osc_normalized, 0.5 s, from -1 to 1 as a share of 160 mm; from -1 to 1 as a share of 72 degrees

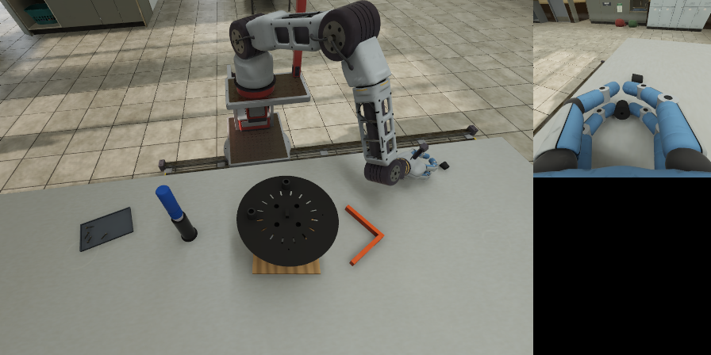R 750 539 34, -32 88 -36, 94 34 0, 3, tips 18 -11 145, 18 9 144, -18 16 147, -18 -16 147. Base. Camera 1235 -56 672, -62 6 -78, 13 99 -3

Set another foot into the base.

[-0.002, -0.005, -0.028, 0.029, 0.011, -0.001, 0.90, 0.000, -0.013, 0.000, 0.000, 0.021, 0.007, 0.000, 0.017, 0.006, 0.000, -0.019, 0.002, 0.000, 0.000, 0.000]
